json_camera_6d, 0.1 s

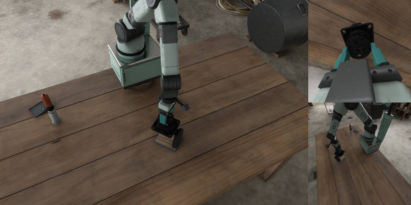R 59 62 1150, -3 64 77, 49 -66 57, 63. Camera 1113, 2 -64 -77
{"arm": {"position": [0.059, 0.062, 1.150], "rotation": [-0.870, -0.392, 0.298, 0.492, -0.658, 0.570], "gripper": 0.063}}

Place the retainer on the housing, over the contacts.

{"arm": {"position": [0.060, 0.063, 1.152], "rotation": [-0.870, -0.392, 0.298, 0.491, -0.658, 0.570], "gripper": 0.054}}
